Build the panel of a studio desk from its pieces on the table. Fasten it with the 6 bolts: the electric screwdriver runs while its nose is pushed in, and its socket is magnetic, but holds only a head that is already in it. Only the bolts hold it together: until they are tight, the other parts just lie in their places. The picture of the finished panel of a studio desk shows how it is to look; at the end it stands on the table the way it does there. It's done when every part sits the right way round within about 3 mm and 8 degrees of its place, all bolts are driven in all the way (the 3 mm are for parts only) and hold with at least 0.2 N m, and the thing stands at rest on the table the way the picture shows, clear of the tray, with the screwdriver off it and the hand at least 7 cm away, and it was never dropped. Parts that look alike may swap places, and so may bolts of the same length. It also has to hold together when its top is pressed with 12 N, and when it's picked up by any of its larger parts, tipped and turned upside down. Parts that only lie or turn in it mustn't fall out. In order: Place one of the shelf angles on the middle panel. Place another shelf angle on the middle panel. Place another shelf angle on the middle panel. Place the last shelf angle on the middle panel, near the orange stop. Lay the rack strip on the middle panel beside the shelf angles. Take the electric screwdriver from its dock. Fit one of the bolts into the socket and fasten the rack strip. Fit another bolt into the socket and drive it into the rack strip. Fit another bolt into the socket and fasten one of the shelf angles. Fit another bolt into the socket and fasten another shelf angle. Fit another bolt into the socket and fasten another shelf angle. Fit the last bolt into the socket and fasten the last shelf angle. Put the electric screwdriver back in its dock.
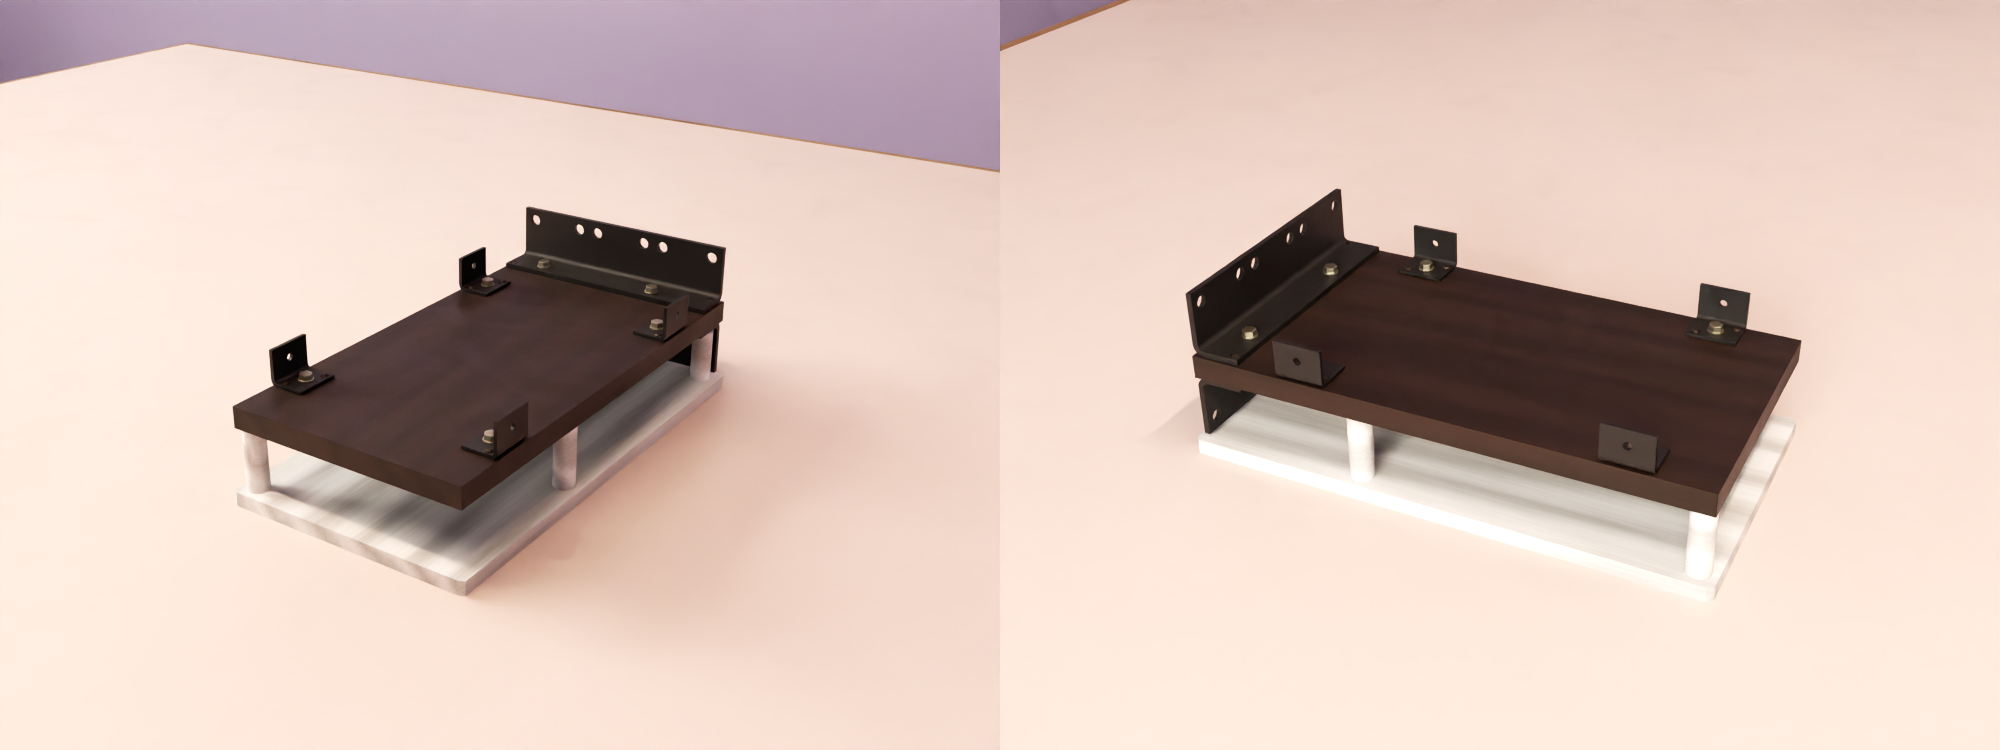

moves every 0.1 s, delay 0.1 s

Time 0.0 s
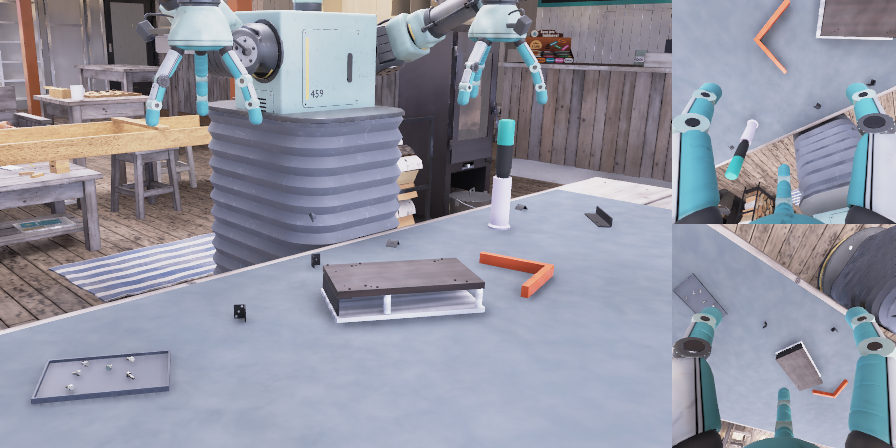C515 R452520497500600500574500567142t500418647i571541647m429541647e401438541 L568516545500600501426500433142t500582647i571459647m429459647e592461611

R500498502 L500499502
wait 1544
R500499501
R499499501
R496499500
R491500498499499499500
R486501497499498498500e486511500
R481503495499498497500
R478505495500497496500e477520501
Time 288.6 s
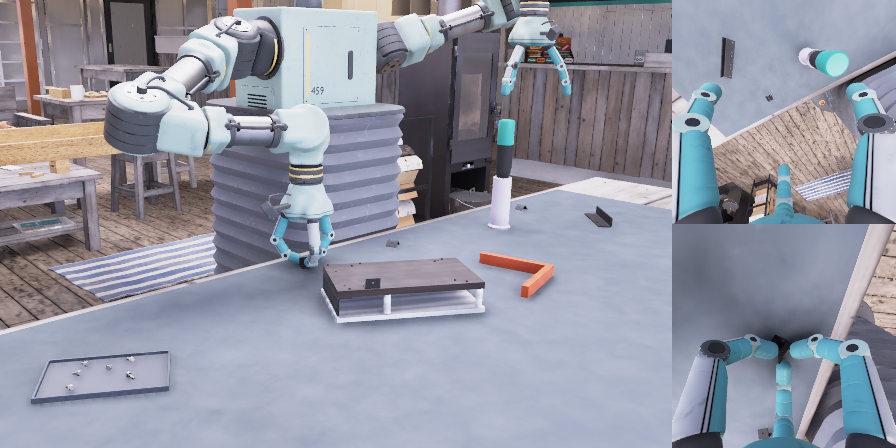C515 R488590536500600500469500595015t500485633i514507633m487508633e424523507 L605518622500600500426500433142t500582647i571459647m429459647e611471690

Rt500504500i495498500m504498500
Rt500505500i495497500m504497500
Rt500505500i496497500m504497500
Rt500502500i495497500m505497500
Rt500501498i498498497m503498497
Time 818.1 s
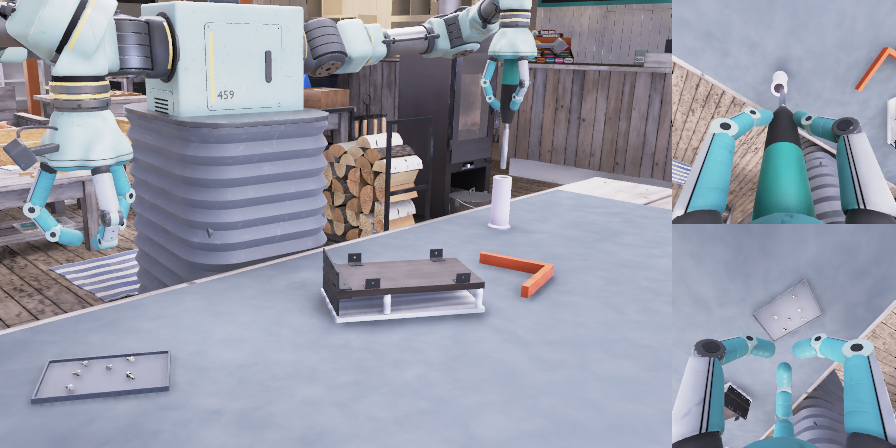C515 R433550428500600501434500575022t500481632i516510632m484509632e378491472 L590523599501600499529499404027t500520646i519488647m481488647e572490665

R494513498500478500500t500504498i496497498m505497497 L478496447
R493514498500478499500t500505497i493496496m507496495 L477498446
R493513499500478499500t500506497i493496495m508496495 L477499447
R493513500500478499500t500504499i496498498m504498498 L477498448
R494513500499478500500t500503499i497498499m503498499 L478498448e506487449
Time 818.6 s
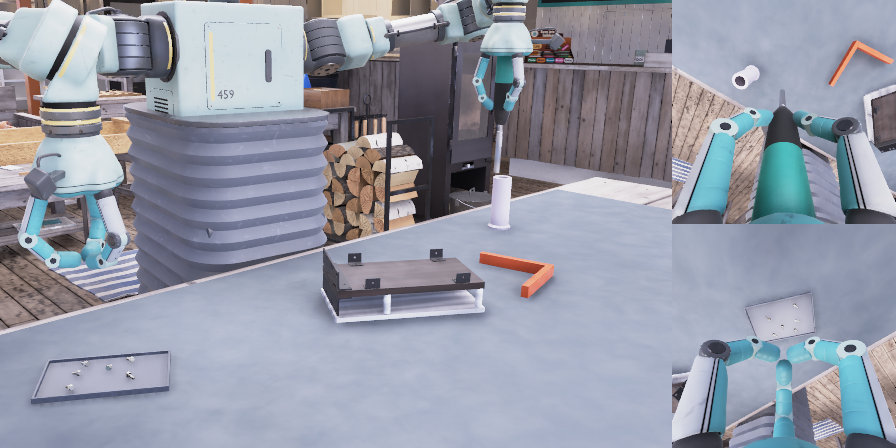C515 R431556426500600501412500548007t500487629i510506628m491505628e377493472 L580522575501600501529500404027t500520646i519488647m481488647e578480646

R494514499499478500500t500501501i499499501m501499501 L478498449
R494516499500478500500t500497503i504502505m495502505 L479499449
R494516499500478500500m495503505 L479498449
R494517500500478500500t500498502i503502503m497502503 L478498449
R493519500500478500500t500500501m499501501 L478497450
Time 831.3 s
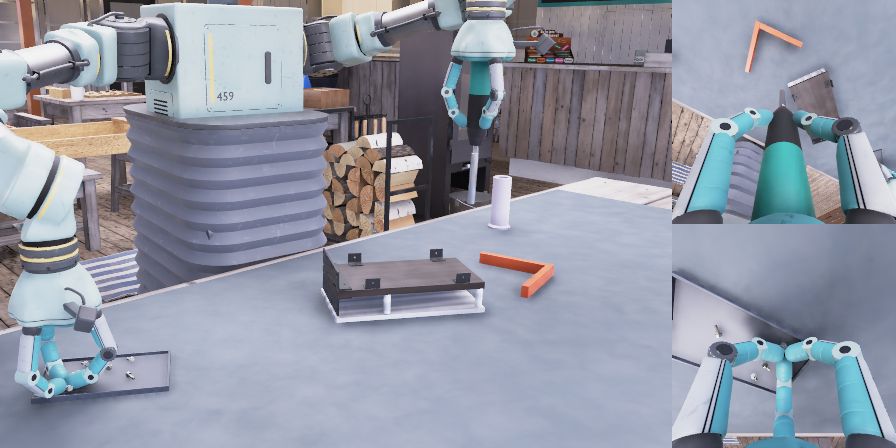C515 R423591424501600500402501481002t500492632i508505632m492505632e376509473 L556523514500600501530501404027t500520645i519488647m481487647e570473583

Rt500501500i496497500m504497500
Ri498498498m501499498
Rt500503497i496497496m504497496
hold
Rt500505497i495497496
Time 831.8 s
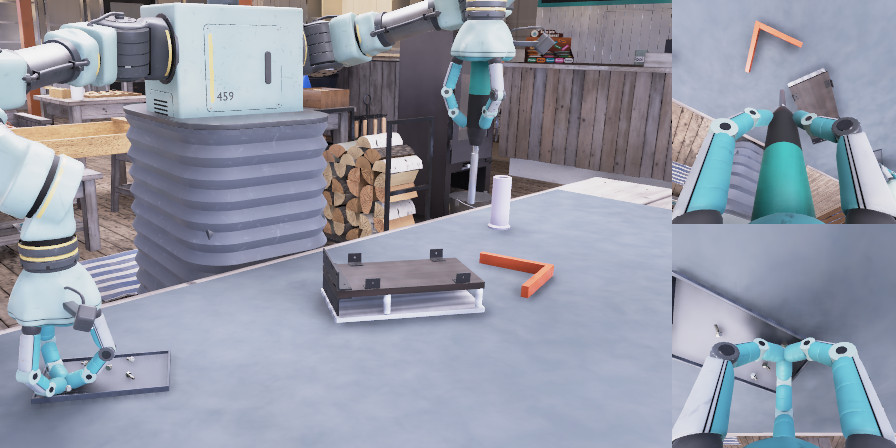C515 R423591424501600500402501481000t500493633i507504633m493504633e376509473 L556523514500600501530501404027t500520645i519488647m481487647e570473583

Rm505497497
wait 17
Lm536515476
hold
hold
hold
hold
hold
Lt500480490
hold
hold
hold
hold
hold
hold
hold
hold
hold
R500495502 L498497500
R500488502 L494497497
R504478503 L487496490499500502500
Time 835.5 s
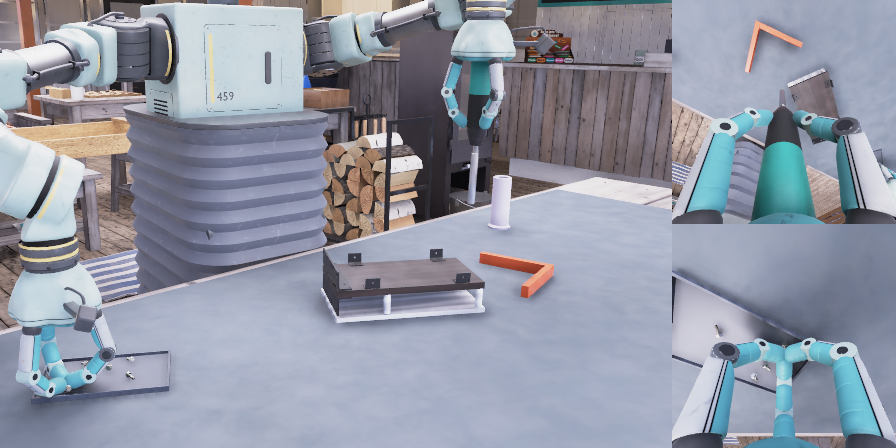C515 R423591424501600501402501481000t500493633i507505633m494504632e376509473 L556523514500600501530501404027t500520645i519488647m481488647e570473583

R509467506 L479495483498500503500
R518460511 L471494477498500504500
R528455516500499500500 L465493473497500504500
R537457521501496497500 L462493470497500505500
R544462526503490492500 L460493469497500505500
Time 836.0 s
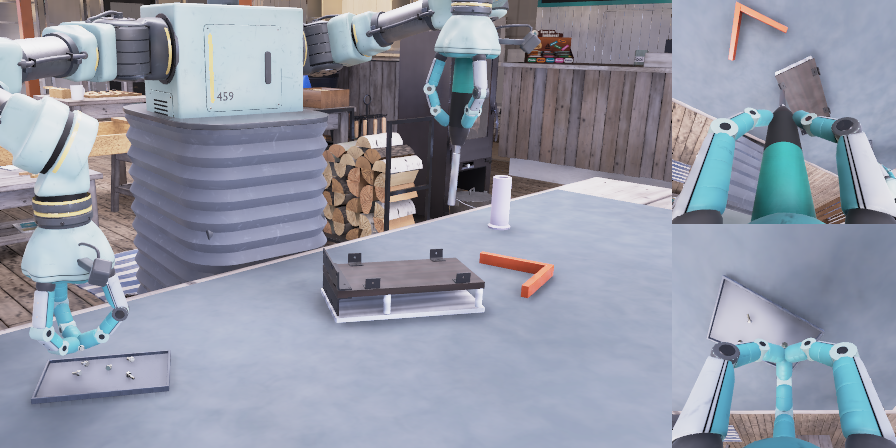C515 R428577427501600500402501481000t500493633i507505633m494504632e376503473 L546521506496600499530500404027t500520645i519488647m481488647e565473575

R546471528505483485500 L459493468497500505500
R546480528506477479500 L459493468497500505500
R542488526505474475500 L460493468497500505500
R539494525503473473500 L460494467497500505500
R537497524501473471500 L460493467497500505500
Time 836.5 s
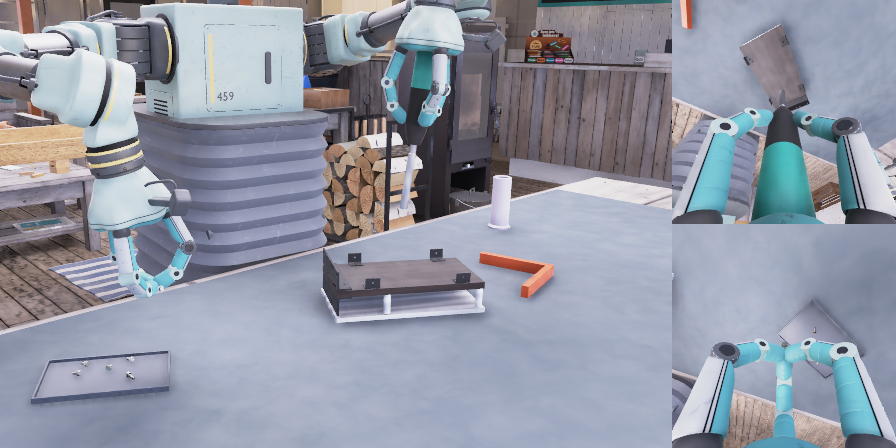C515 R449566438522597510413524457000t500493633i507505633m494504632e377501472 L528519491488599495530499404027t500520645i519488647m481488647e554474561

R536500524499474470500 L460492468497500505500
R536500523497475470500 L461491469497500505500
R536500523495477469500 L461492470497499505500
R536499522493478468500 L462493471497499505500i465516476
R535500523492480467500 L464495473497500504500
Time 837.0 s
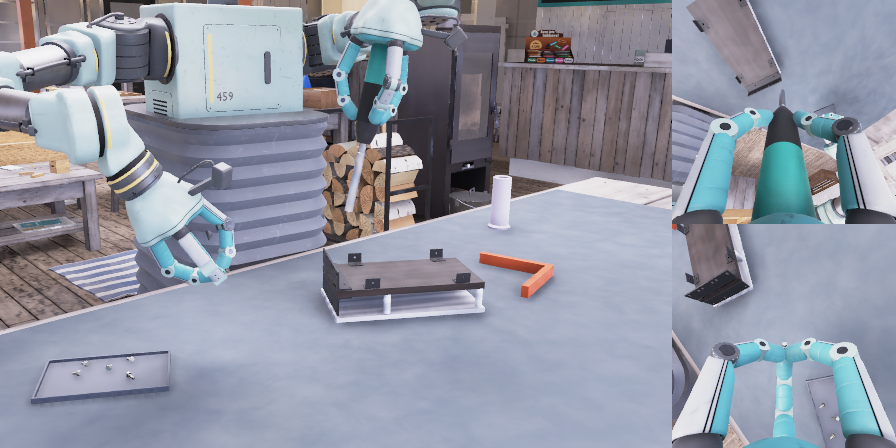C515 R466565448556579524455553428000t500493633i507505633m494504632e375511474 L510517475481598491530498405027t500520645i519488647m481488647e537474548

R535500522490482467500 L469502478497500503500m536515475
R536501522489484467500 L476511485498500502500
R531501519490487471500 L485516492
R525500515492491478500 L493514498
R515499509494495486500 L498508501
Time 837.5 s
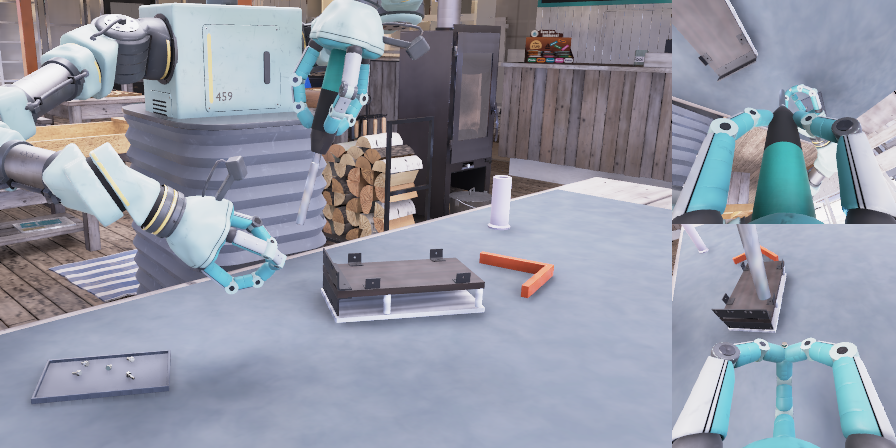C515 R482565458580549534505551414000t500493633i507505633m494504632e377527477 L497520465476596489530496405027t500520645i519488647m481488647e523477540

hold
L500499503
hold
hold
hold
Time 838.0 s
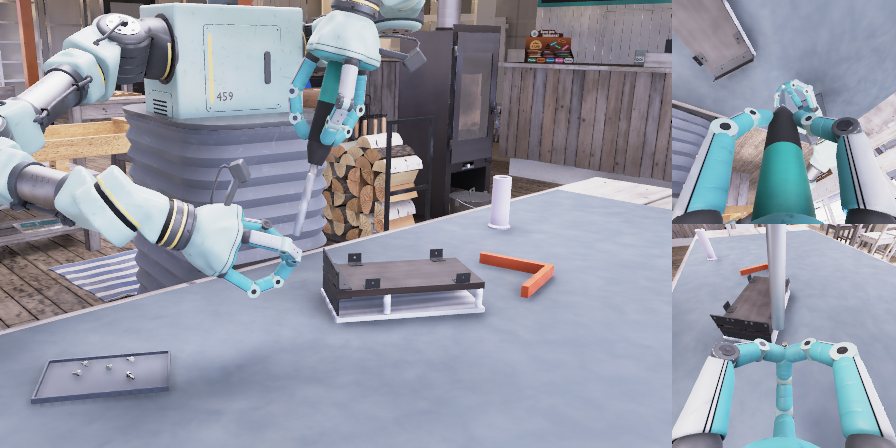C515 R486565460584541535515546412000t500493633i507505633m494504632e378531478 L496522464476596488530496405027t500520645i519488647m481488647e523478540

hold
hold
hold
hold
hold
hold
hold
hold
hold
hold
hold
hold
hold
hold
hold
hold
hold
hold
hold
hold
hold
hold
hold
hold
hold
hold
hold
hold
hold
hold
hold
hold
hold
hold
hold
hold
hold
hold
Lm536516475
hold
hold
hold
hold
hold
hold
hold
hold
hold
hold
hold
hold
hold
hold
hold
hold
hold
hold
hold
hold
hold
hold
hold
hold
hold
Lt500480489
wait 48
L500499502
L500502502
L500505501
L500508500
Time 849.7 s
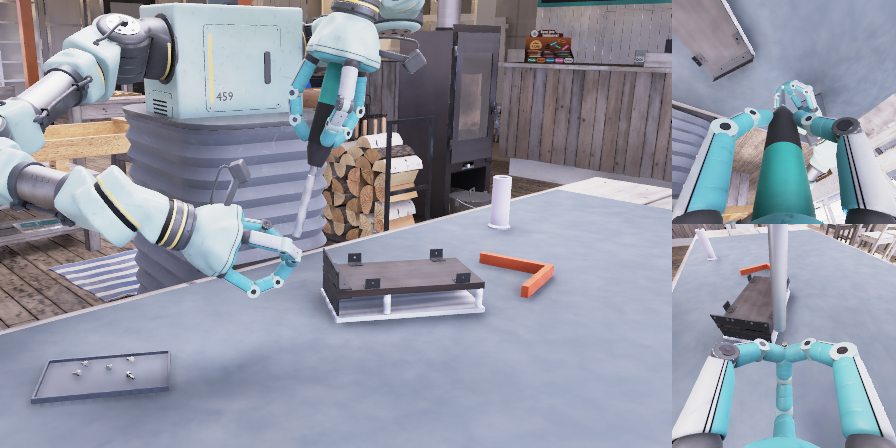C515 R486565460584541535514546412000t500493633i507505633m494504632e378531478 L496523464476596488530496405027t500520645i519488647m481488647e523479540

L500509499
L499509500
R500498502 L499506501
hold
hold
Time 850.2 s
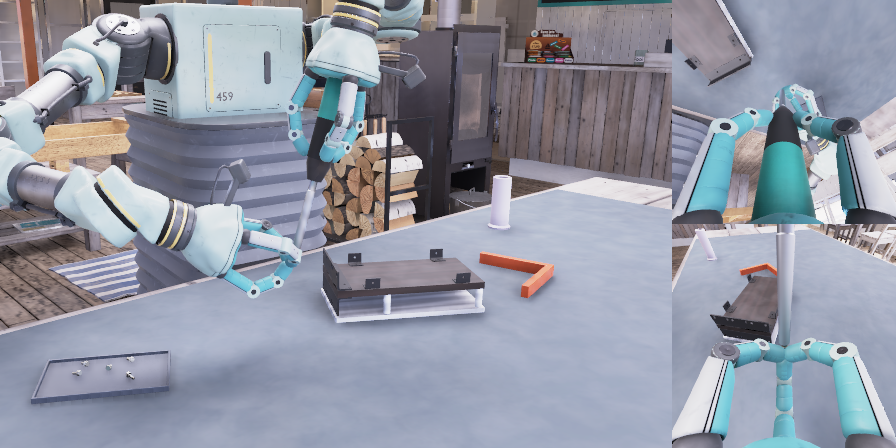C515 R486565460584541535514546412000t500493633i507505633m494504632e378531478 L496528462476596489530496405027t500520645i519488647m481488647e522482539

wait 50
L500498503
L500500503
L500501503500499500500
L500501503501497501500
Rm504497497 L500500503502493501500
L499499503503487502500
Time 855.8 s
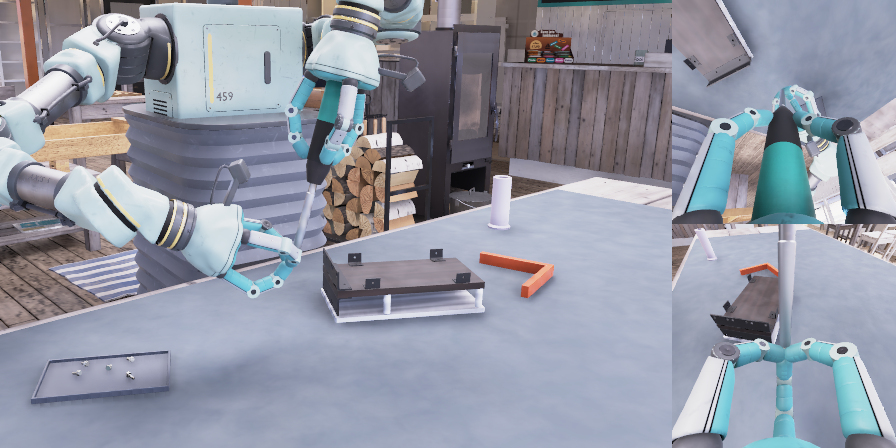C515 R486565460584541535514546412000t500493633i507505633m494504632e378531478 L496528462476596488532497405027t500520645i519488647m481488647e522482539

L499499504504482502500
L500499504505479502500
L501499503506478502500
L501499503506478502500
L500498503505478502500e495506497
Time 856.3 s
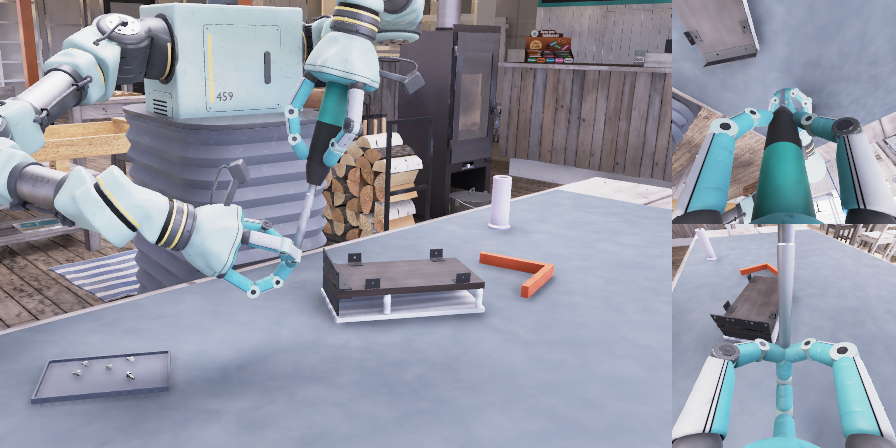C515 R486565460584541535514546412000t500493633i507505633m494504632e378531478 L496529463476596489555504417027t500520645i519488647m481488647e523482538

L500498503505478502500t500480490
L500498503505478503500
L500498503505479503500
L500498503505479502500
L500498503505479502500
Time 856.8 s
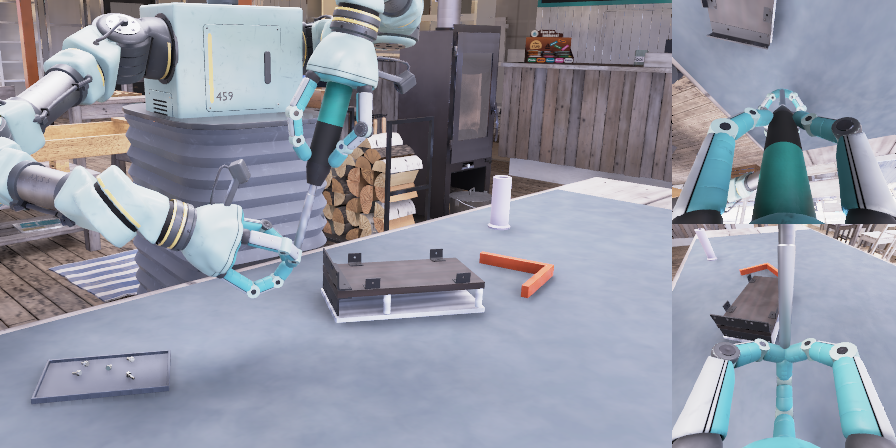C515 R486565460584541535514546412000t500493633i507505633m494504632e378531478 L496529463476597489580513441027t500520646i519488647m481488647e522484538

L499498503505478502500
L500498503505478502500
L500498503505478502500
L500498503505478503500
L500499503505478503500
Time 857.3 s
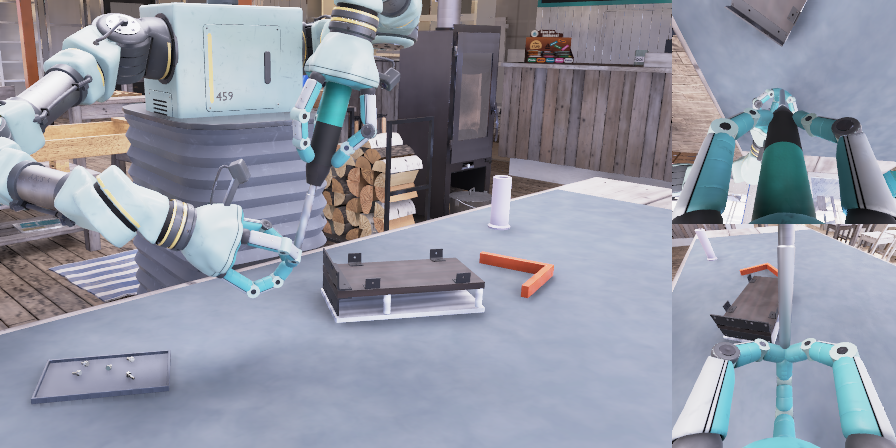C515 R486565460584541535514546412000t500493633i507505633m494504632e378531478 L496529463477597490594519472027t500520646i519488647m481488647e522484538

L501499503505479503500
L500499503505479502500
L500499503505479502500m536517475
L500500504505479502500
L500500504504482502500
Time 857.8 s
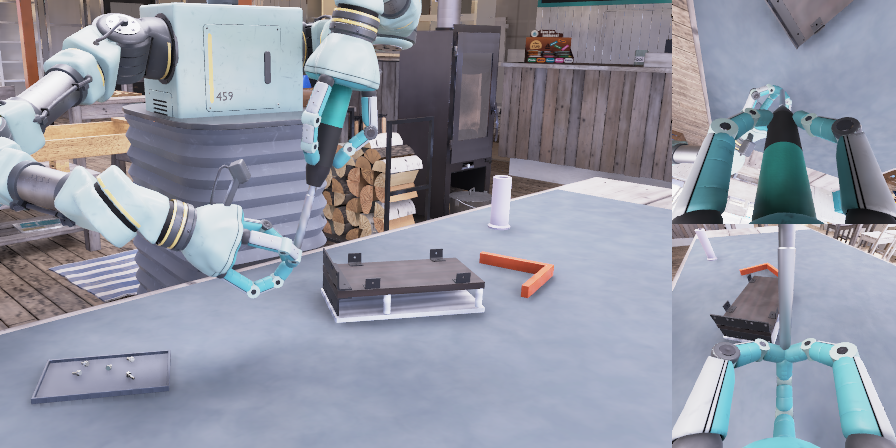C515 R486565460584541535514546412000t500493633i507505633m494504632e378531478 L496529463477597490597524506027t500520646i519488647m481488647e521485538

L501499503503487501500m536516475
L500499503501493500500
hold
hold
hold
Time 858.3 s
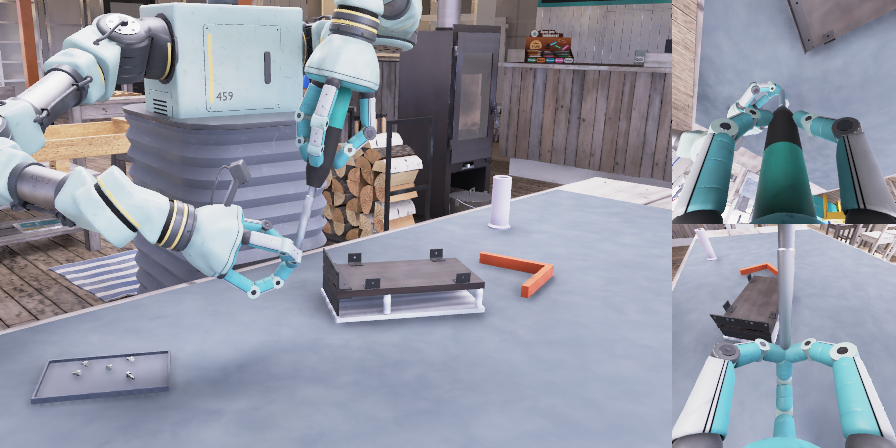C515 R486565460584541535514546412000t500494633i507505633m494504632e378531478 L496529463477597490594525525027t500520646i519488647m481488647e522485538

L500499502500500500500
hold
L500498503
L500498503
hold
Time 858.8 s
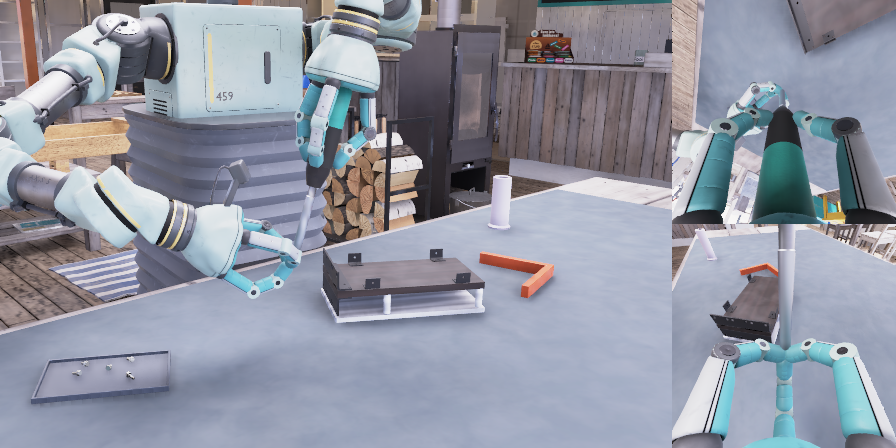C515 R486565460584541535514546412000t500494633i507505633m494504632e378531478 L496529463477597491594525525027t500520646i519488647m481488647e521485538

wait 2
R500499502
hold
R500501502t500503498i497497497m503498498
R499502501t500502499i497497498 Lm536517475
R498504501i498497498m502498499
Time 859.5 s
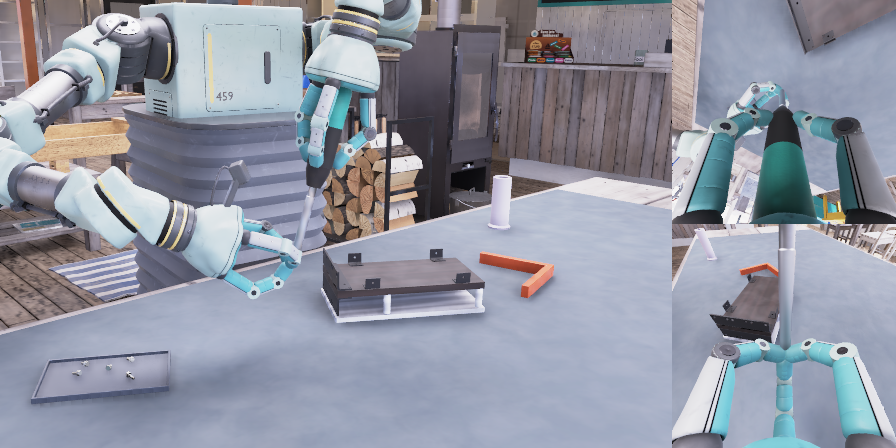C515 R486565460584541535515546412000t500494633i507505633m494504632e378531478 L496530463477597491594525525027t500520646i519488647m481488647e521485538

R497507500i498498498
R497509500t500501499i498499499m501499499
R497511501
R498508501i498499499
hold
